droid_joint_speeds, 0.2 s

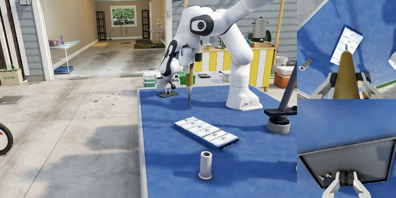R joints -17 33 -17 129 28 20 -167, 475 -676 776, 1 0 -100, 94 33 1, 6. L joints 27 6 21 114 -2 61 15, 450 -61 1078, 0 0 -100, -56 -83 0, 35. Camera 710 1047 1322, -5 -94 -33, -100 6 -3

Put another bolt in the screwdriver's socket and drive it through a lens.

[0.00, 0.00, 0.00, 0.00, 0.00, 0.00, 0.00, 0.92, 0.01, 0.56, -0.05, -0.95, -0.20, 0.42, 0.00, 0.69]
